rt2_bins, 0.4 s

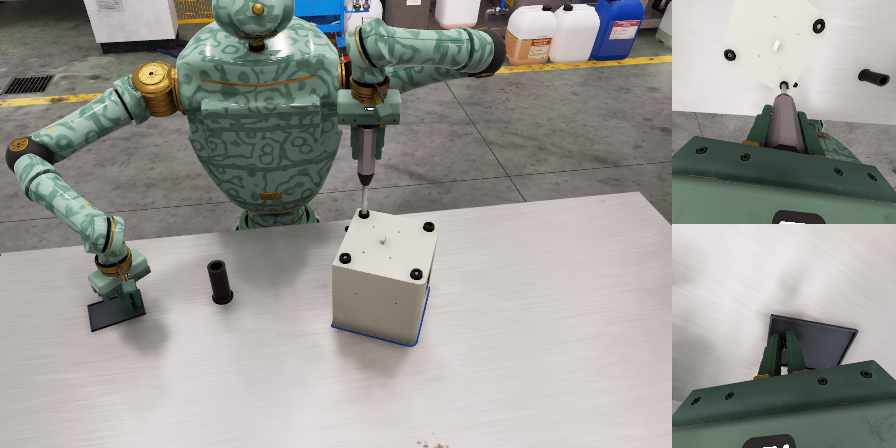R 476 -304 775, 0 0 -100, 70 -71 0, 9. L 420 213 1112, -1 0 -100, -9 -100 0, 33. Base. Camera 1255 89 1667, -75 6 -66, 8 100 0

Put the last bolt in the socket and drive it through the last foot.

0 128 128 128 128 128 128 255 128 128 128 128 128 128 201 128 128 128
